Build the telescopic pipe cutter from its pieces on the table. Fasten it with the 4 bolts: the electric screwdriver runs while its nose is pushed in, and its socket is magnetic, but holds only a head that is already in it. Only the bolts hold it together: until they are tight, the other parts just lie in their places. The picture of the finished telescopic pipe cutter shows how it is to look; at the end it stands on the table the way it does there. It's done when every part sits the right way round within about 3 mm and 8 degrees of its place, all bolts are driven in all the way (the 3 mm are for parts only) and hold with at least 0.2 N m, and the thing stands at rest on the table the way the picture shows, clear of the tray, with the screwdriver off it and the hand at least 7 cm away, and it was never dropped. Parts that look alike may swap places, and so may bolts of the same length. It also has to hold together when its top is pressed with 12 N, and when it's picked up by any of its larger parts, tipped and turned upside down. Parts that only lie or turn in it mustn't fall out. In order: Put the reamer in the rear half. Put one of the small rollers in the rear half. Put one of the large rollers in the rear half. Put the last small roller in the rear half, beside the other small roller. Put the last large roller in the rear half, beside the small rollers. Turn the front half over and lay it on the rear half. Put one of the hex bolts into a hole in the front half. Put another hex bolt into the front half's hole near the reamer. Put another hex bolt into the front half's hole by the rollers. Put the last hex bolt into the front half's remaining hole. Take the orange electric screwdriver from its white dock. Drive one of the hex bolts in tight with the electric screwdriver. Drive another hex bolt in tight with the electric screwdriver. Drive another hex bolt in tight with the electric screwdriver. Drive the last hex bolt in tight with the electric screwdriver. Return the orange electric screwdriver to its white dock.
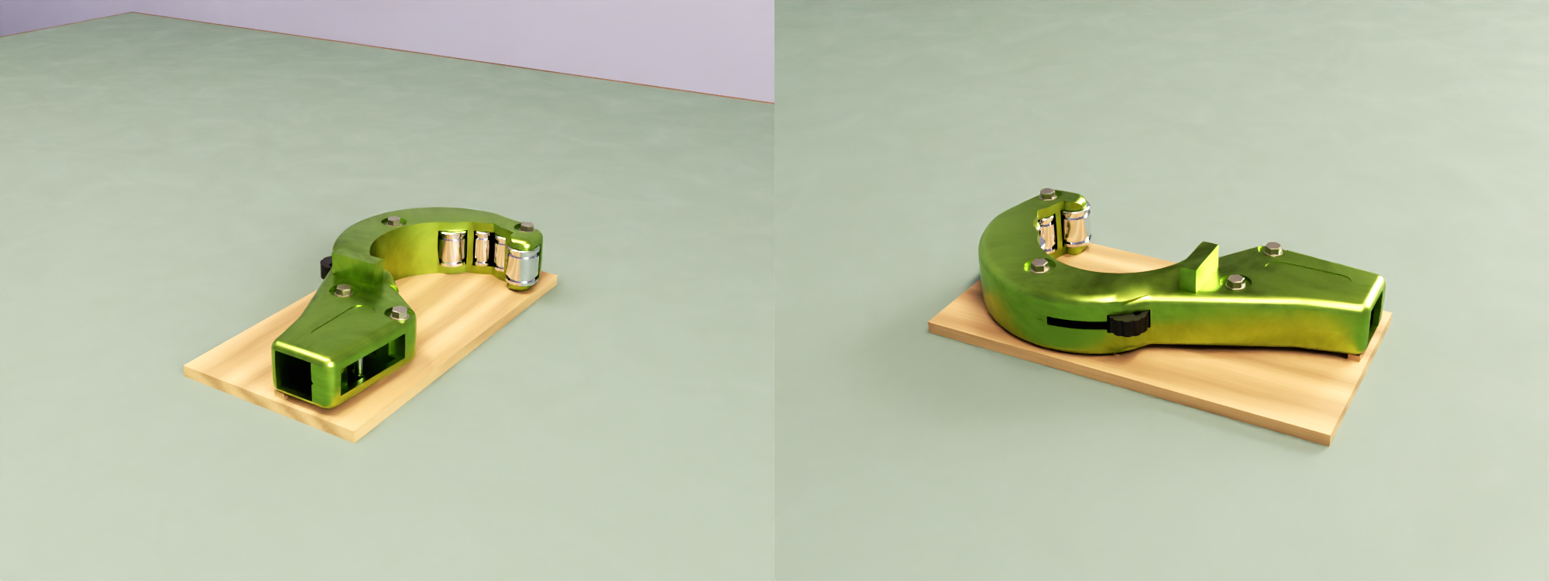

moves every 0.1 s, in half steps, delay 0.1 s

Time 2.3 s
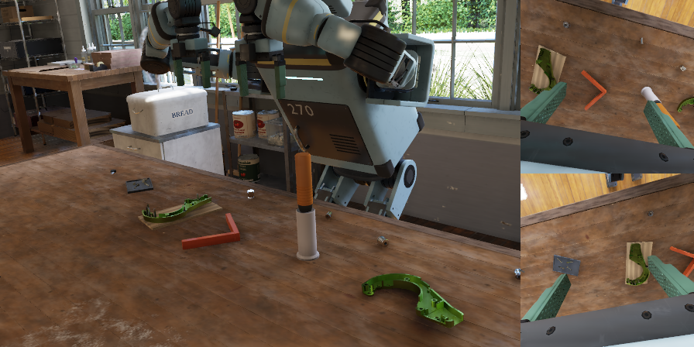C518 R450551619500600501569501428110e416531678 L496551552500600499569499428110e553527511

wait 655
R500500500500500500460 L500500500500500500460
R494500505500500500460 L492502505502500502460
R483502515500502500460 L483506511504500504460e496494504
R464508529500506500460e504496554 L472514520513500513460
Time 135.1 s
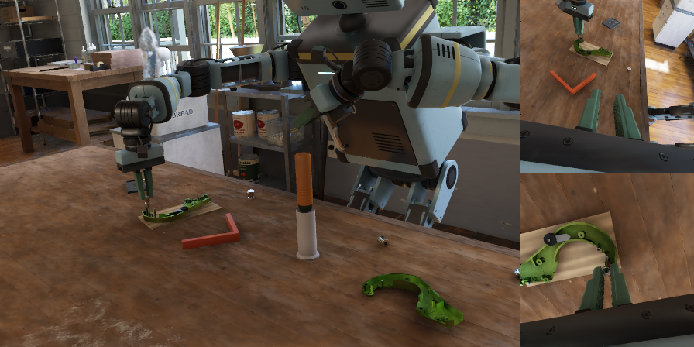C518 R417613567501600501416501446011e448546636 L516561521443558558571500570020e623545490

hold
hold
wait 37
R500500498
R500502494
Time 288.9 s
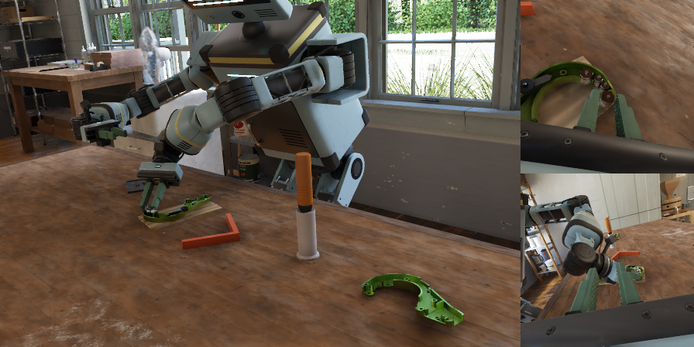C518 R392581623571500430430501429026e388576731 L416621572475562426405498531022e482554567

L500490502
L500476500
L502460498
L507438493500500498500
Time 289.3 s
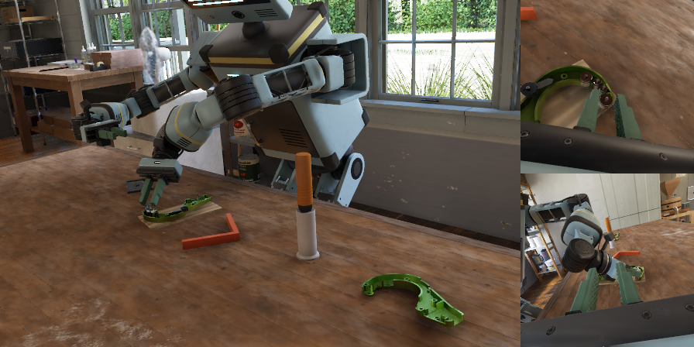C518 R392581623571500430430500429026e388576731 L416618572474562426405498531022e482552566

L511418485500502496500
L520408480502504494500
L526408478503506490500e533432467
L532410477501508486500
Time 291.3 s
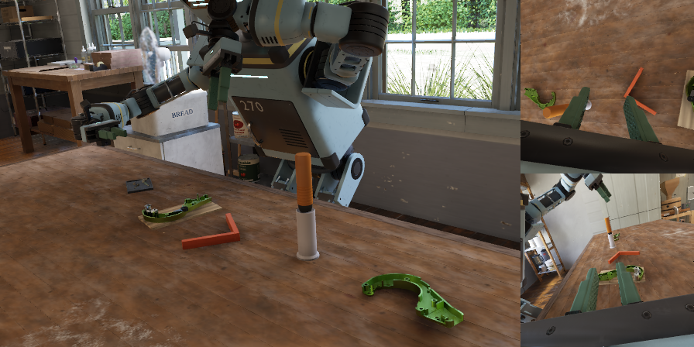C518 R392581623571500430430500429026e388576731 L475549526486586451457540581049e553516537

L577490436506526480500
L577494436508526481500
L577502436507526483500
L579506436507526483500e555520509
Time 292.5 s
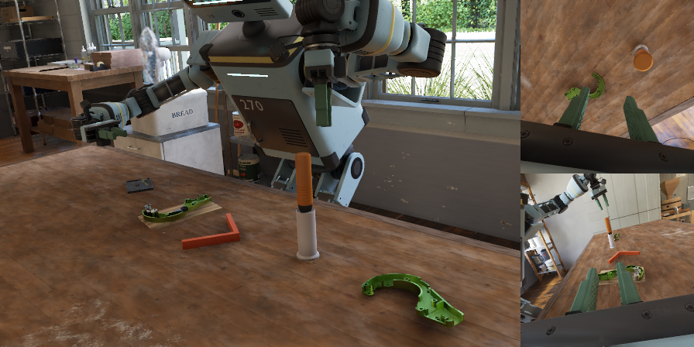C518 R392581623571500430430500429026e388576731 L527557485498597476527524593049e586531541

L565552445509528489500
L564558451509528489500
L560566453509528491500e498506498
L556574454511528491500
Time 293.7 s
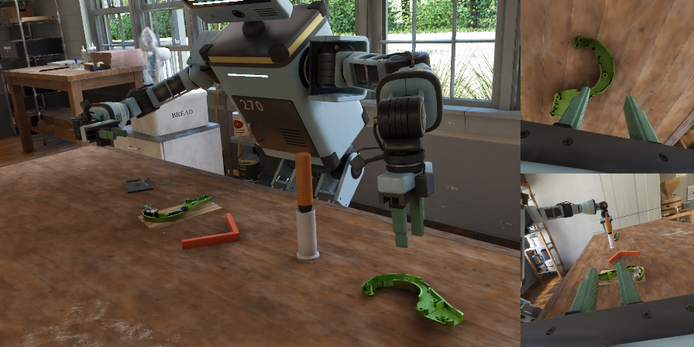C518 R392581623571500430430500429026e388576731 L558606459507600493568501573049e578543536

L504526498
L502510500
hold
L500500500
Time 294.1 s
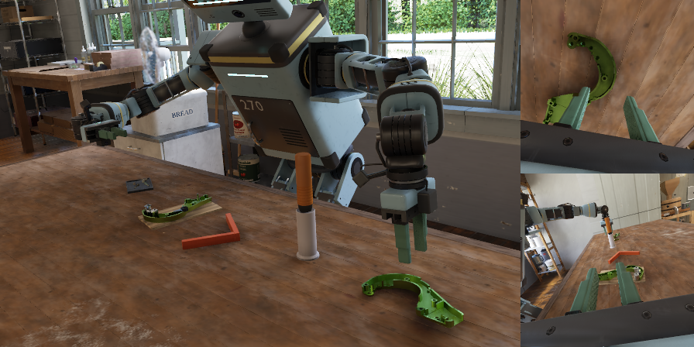C518 R392581623571500430430500429026e388576731 L558612458507599492569501573049e576545536

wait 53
L500500500502500500492
L500506500
L498512500
L496522500
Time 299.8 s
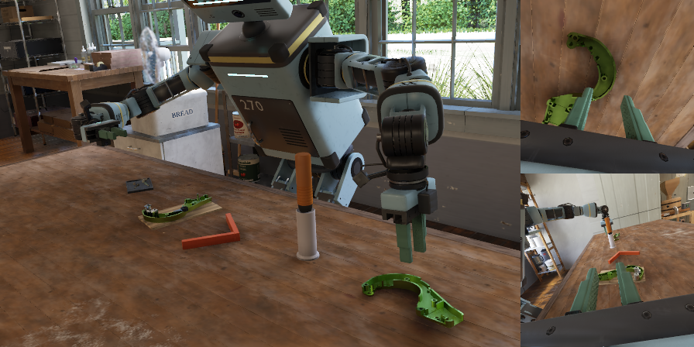C518 R392581623571500430430500429026e388576731 L559612458507600493569500573041e576546536

L494534498
L494542496
L496544496
L498536498498502500500
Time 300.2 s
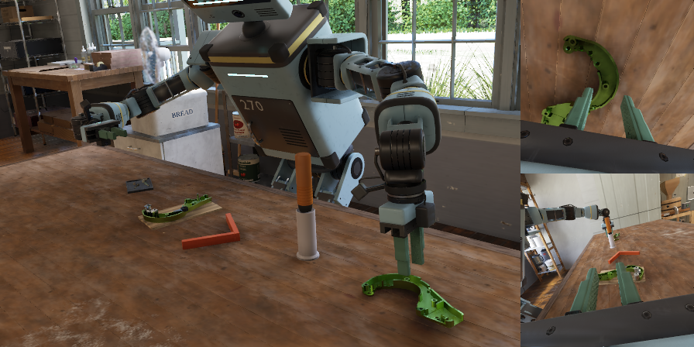C518 R392581623571500430430500429026e388576731 L557619458507600494569500573041e573549535

L500524500
L502514500
L500508500
L500504500
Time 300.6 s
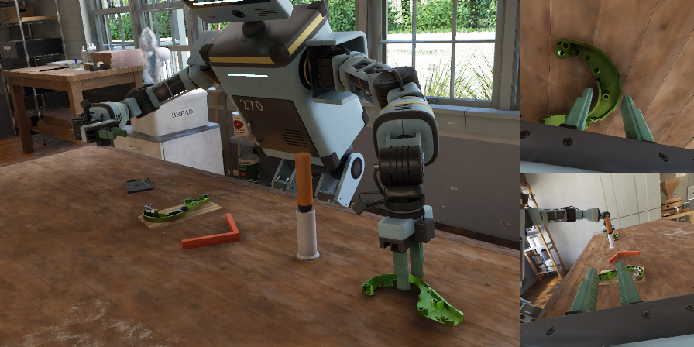C518 R392581623571500430430500429026e388576731 L557625458507600493569501572041e571551535

hold
L500500500500500500460
hold
hold
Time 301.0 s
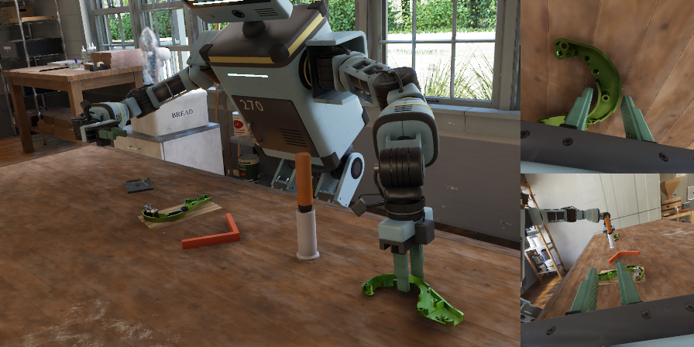C518 R392581623571500430430500429026e388576731 L557625458507600493569501572039e571552535

hold
L500500500
L502494502
L502486502
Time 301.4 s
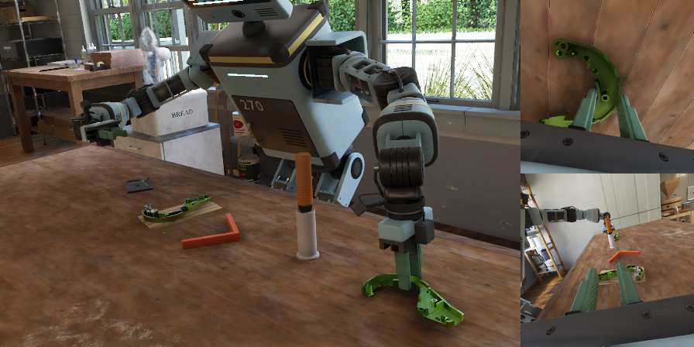C518 R392581623571500430430500429026e388576731 L557625458507600493570501572029e571551535

L502474500
L500462500
L500464500
L498476500e502484500
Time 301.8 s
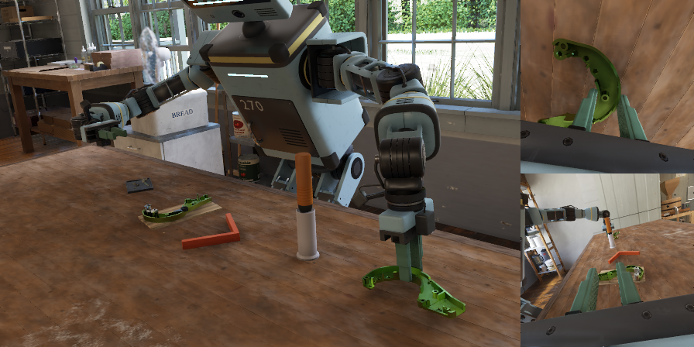C518 R392581623571500430430500429026e388576731 L558620458507600493569501572029e573549535

L498488498
hold
hold
hold
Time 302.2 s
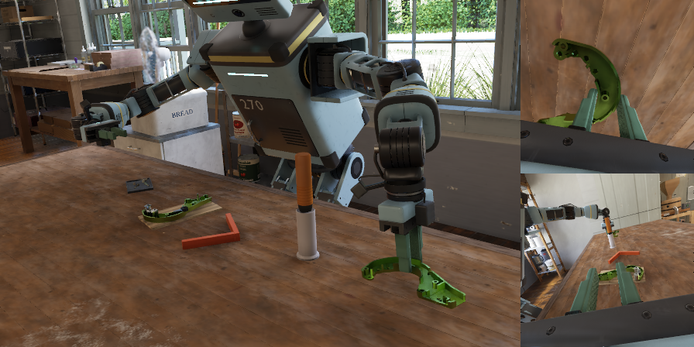C518 R392581623571500430430500429026e388576731 L557617458507600493569501572029e573547535

hold
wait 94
R504498498500500500495 L498494500500500502500
R511494493 L492484499
R524492482498500502500 L478472500500502506500
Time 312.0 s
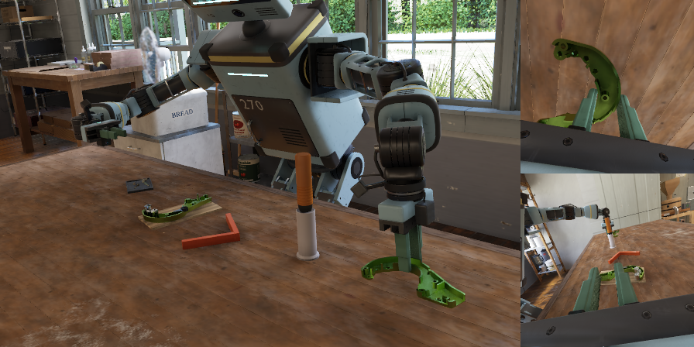C518 R392581622571500430430501429021e388576731 L557616458506600493569501572029e574547535

R543488465496500506500 L458462503499504512500
R558488453491500509500 L436458501496506520500
R569492445489502513500 L414460499496508526500
R573500442487502515500 L400464502497508532500
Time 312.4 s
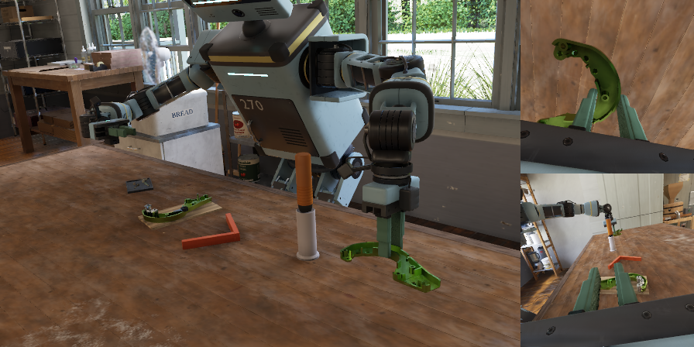C518 R403579614571500430430493429021e388578727 L546608458495599491571510569029e574545535

R575504440487502515500 L393468507497508534500
R571510444487502513500 L391470509497508532500
R562520449489500511500e501524460 L391466509497508534500
R547526460493500507500 L391460509499506534500e482496495
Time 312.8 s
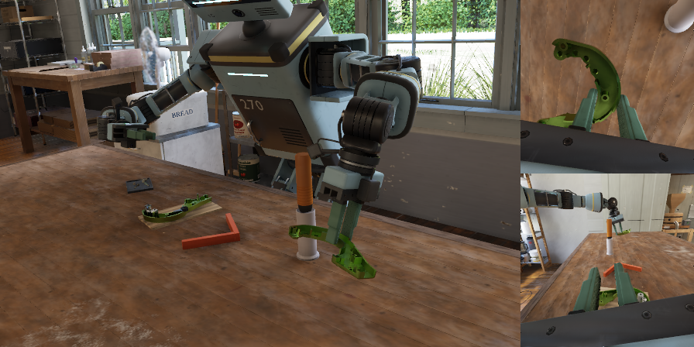C518 R419580601570501429431479431021e389584719 L522601459470595491571529565029e572544534

R528522478e503516482 L397456512499504534500
R515514493 L398448516499502536500e486498497
R504506498500502502500e506498498 L402450518501502536500
L408464519503500534500e488510497
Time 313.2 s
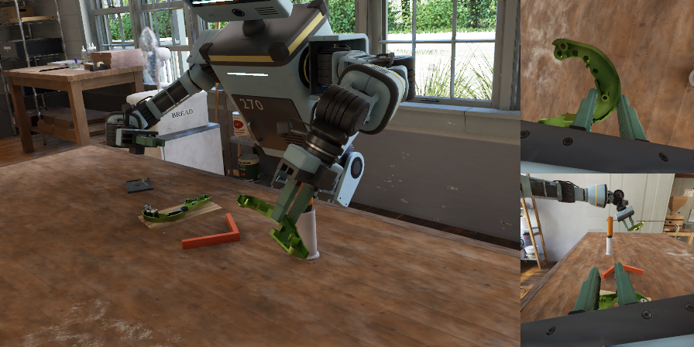C518 R425584597570501429431476432021e389586714 L498591462446583491562547562029e568543533

R500502500500500500500 L406452518503500536500
L406438520503498536500
L408448527505496535500
L410440527507494537500
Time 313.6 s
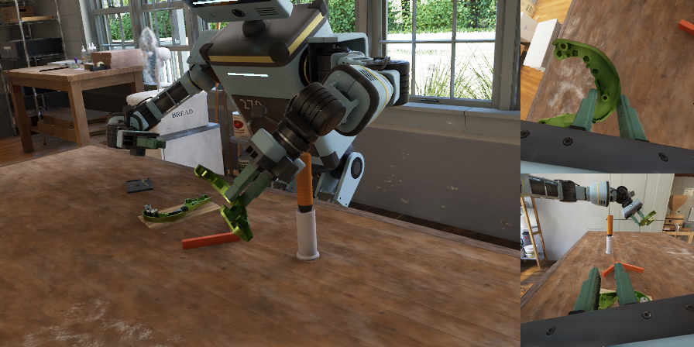C518 R425585597570501429431475432021e390587714 L477580466426567493548560564029e564545533

L416436525509494539500
L416432525511492539500
L412434527515488539500
L412430525519486540500e478504496
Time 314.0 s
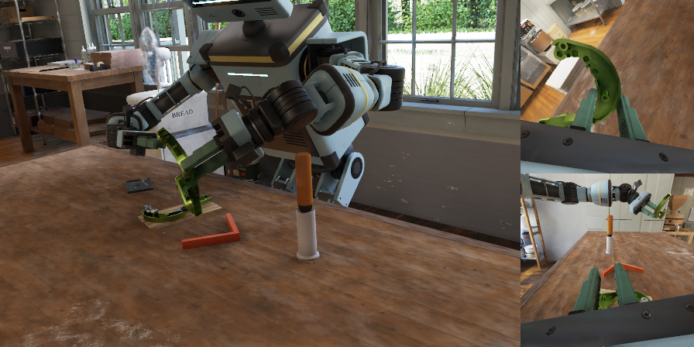C518 R425585597570501429431476432021e390587714 L458566472410543492525565572029e561547532

L416430523523484540500
L422428524529482540500
L428434524535478539500
L434452523541476535500
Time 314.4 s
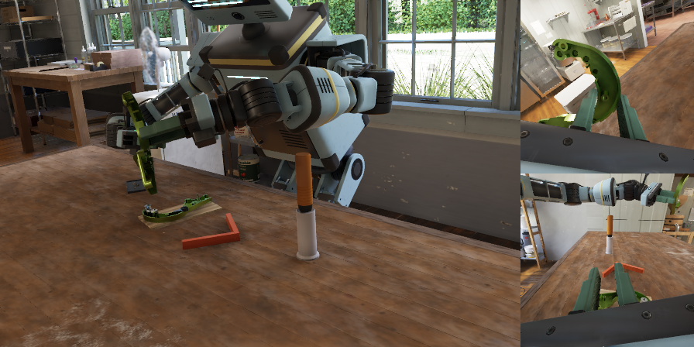C518 R425584597570501429431475432021e389588714 L439551477402516485496553585029e555548531

L442464519546478532500
L448478520548478526500
L454496522553480520500
L460514529555484515500
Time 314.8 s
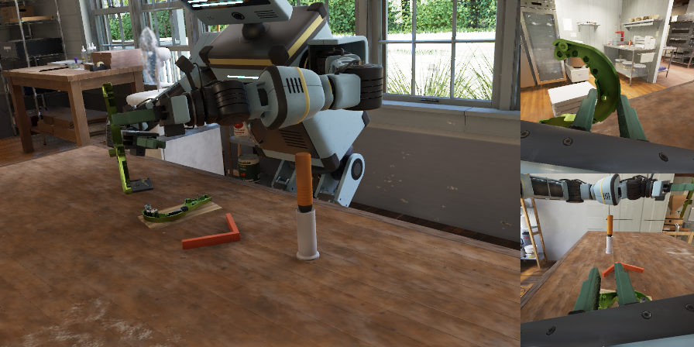C518 R425585597570501429431476432021e389588714 L427545482404503471472516595029e550545531

L463528537557488509500
L462538545558492503500
L463546555558496499500
L466552569558502497500
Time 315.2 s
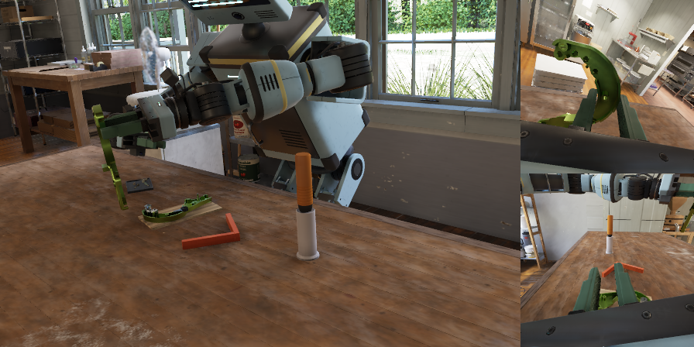C518 R425585597570501429431476432021e389588714 L418552491406511466465472589029e543535532

L471556584557508495500
L476556594557512495500
L480548599555516494500
L482538603551522494500
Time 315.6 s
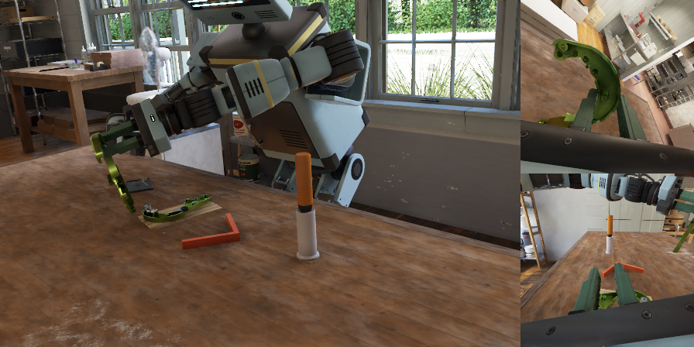C518 R425585597570501429431476432021e389588714 L412564510406527481468437571029e538529534

L483530607549526494500
L485526613546528496500
L489522613544530498500
L499514614542532497500
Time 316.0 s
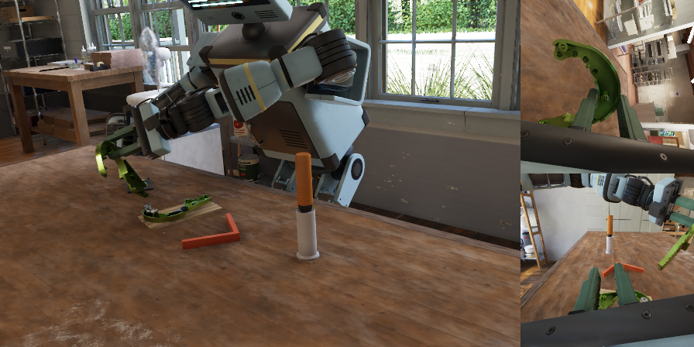C518 R425585597570501429431476432021e389588714 L409571535406532511477416548029e534528534

L511500613542536499500e492510499
L523490612542540503500
L533484607540540507500
L546490604537542511500e507540493
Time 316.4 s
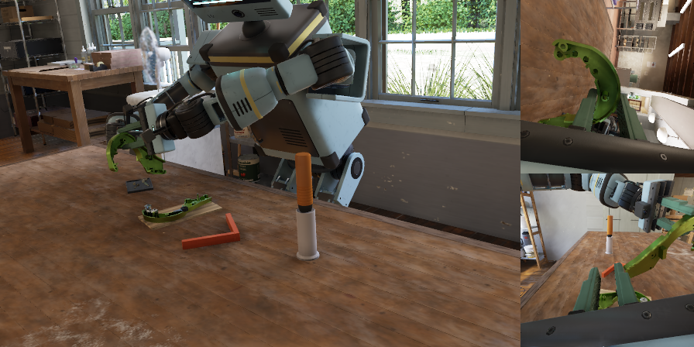C518 R425585597570501429431475432021e390587714 L412570560414523545487404524029e532532534

Re496500500 L558494597537546515500
L554510577529538512500
L531524543515522509500
L510536523508510505500
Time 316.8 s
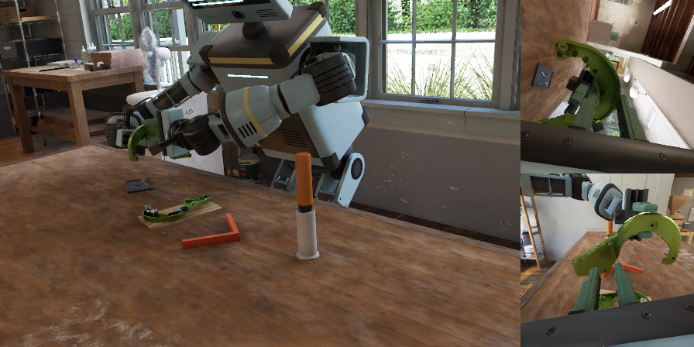C518 R425584597570501429431475432021e389587714 L423571579430502571499400502029e533541533

L497518512
L493502507
L496498504
hold
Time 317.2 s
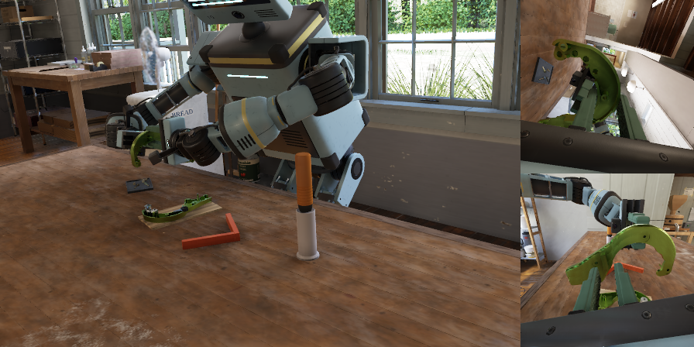C518 R425585597570501429431475432021e389587714 L422574581432500573500400500029e531546533

hold
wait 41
R504500496
R511500491502500500500
R519500484
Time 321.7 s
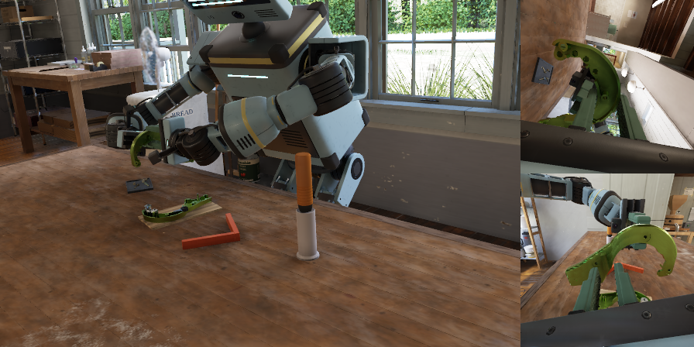C518 R425585596570501429431476432021e389588714 L422574581432500573500400500029e531546533

R526498478504502500500
R524500480
R517502487
R511500491
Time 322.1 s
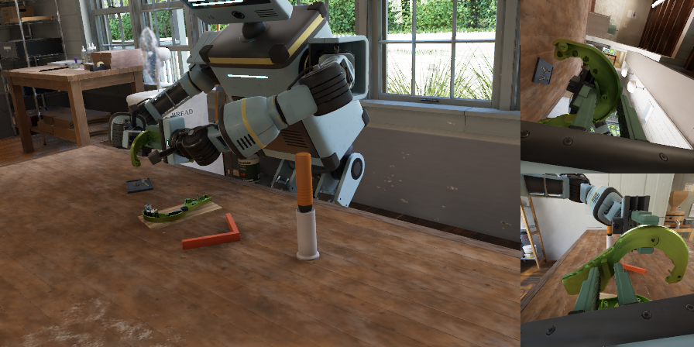C518 R430585592569503428430477432021e389587710 L422574581432500573500400500029e531546533

R507500493
hold
hold
R500500502500500500479
hold
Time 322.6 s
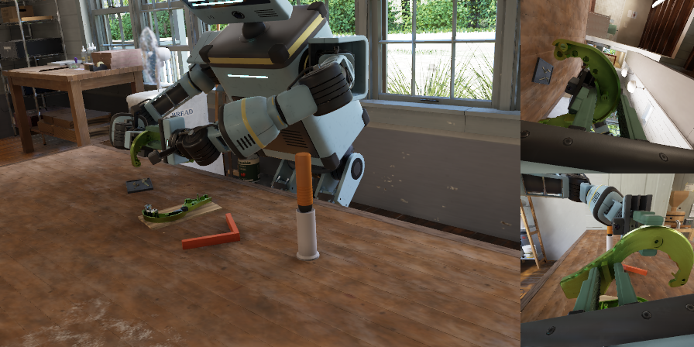C518 R431585591569503428430477432021e389588708 L422574581432500573500400500029e531546533

R500500500
hold
hold
hold
hold
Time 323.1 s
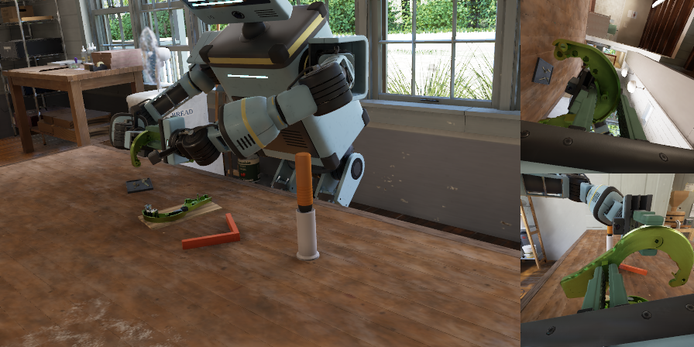C518 R431585591569503428430477432007e389588708 L422574581432500573500400500029e531546533

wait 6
L500500500500500500515
L500500500500500500509
hold
R500498500
hold
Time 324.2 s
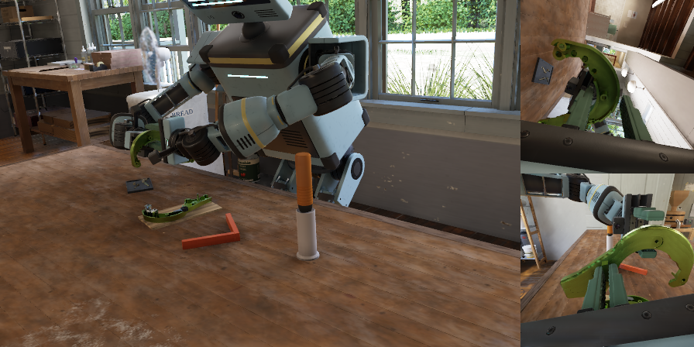C518 R431585591569503428430477432007e389588708 L422574581432500573500400500038e531546533

L504500496
L509500491
L518500481
L527494470
R505500492502500502500 L540468455
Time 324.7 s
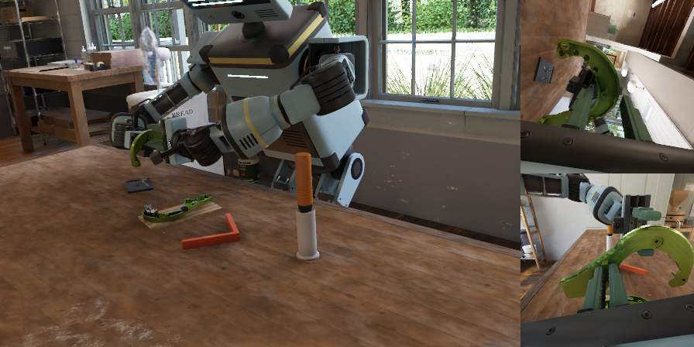C518 R431585591569503428430477432007e389588708 L424574579432500573500400500038e533545533

R511502483508500505500 L551440446
R518508477519500510500 L557428442e562450497
R518514475533500517500 L557428444
R516518477542502524500e462410453 L555430442
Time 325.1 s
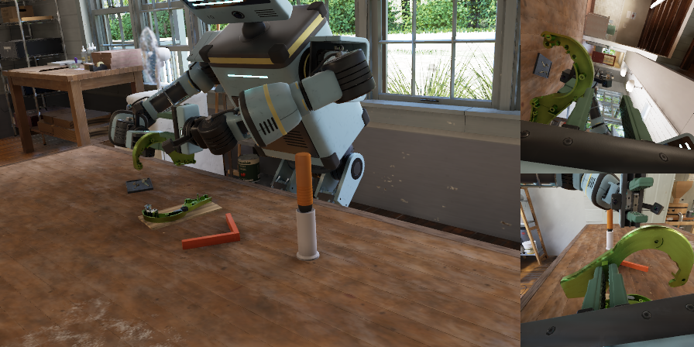C518 R434586588569511429431480430007e386583705 L435563568431500573500400500038e545538532

R514522479548504528500 L557438440
R514522481550506528500e479398432 L561440437e555472509
R514524481550510528500 L566442435
R513526483550512530500 L561456439
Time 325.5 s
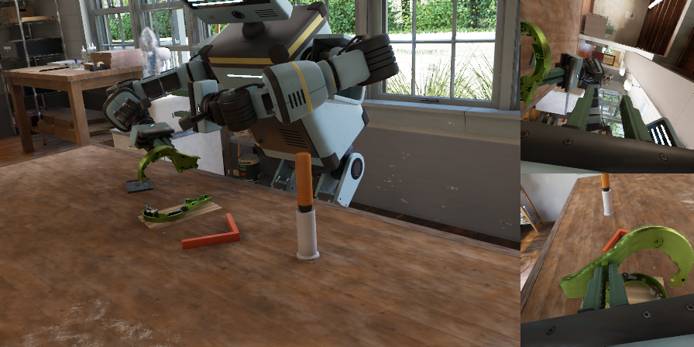C518 R437591583562548438432492427007e380562692 L448549554431500573500400500038e558531533

R511526483550512532500 L553472444
R509526485550512532500 L537486459
R509526485548514532500 L522494476
R509528485545514534500 L509498489
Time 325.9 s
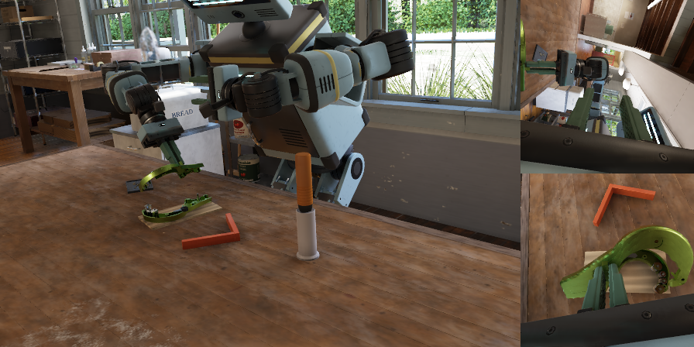C518 R439598579541581458427502432007e383544672 L459542543431500573500400500038e566530534

R509530487543514534500
R509534489543516536500 L500500500
R507536489541516535500e582476408
R507538491528510526500
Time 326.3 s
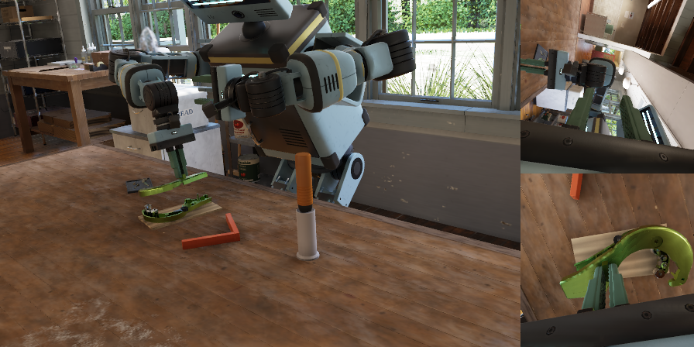C518 R441605577514598486418503442007e397535651 L460542541432500573500400500038e567530534

R504540494515504513500
R502532500506502504500
R500516500
R500506500
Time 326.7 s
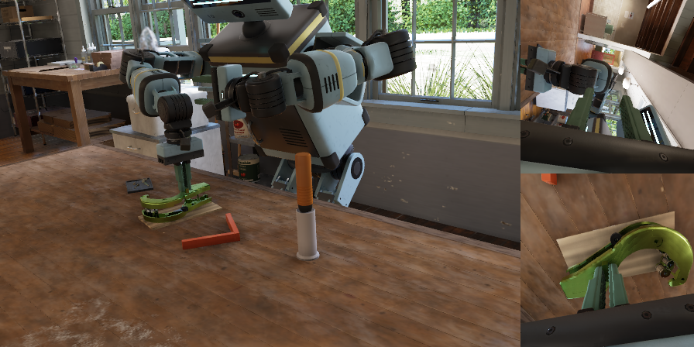C518 R441613575500600500415501447007e407536641 L460542541431500573500400500038e567530534

R500502500
R500500500
hold
hold
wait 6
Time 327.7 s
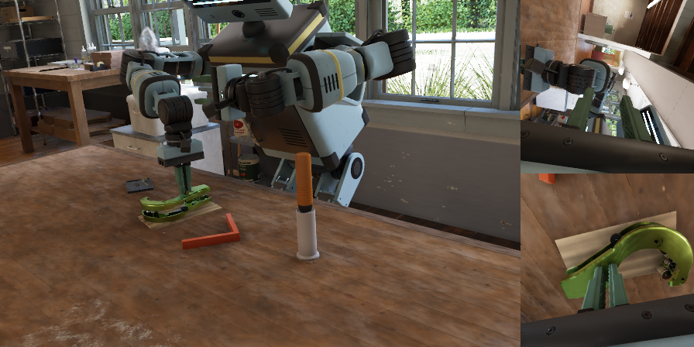C518 R441614575500600500415500447007e407537641 L460542541431500573500400500038e567530534

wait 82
R502500498502500500500
R504502496
R502504496
R500506500
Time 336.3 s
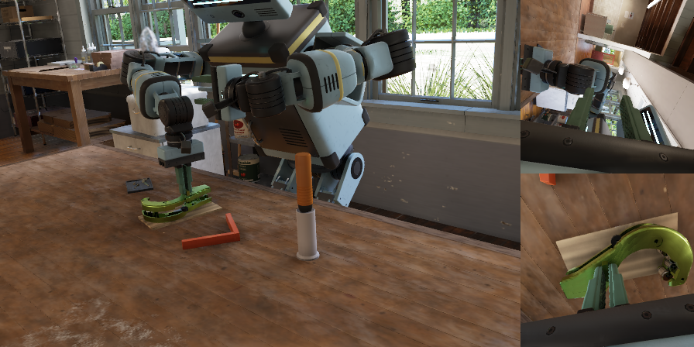C518 R442614575501600501415501447007e407537640 L460542541431500573500400500038e567530534

R498508500
R498508500
R500508500
R502508500
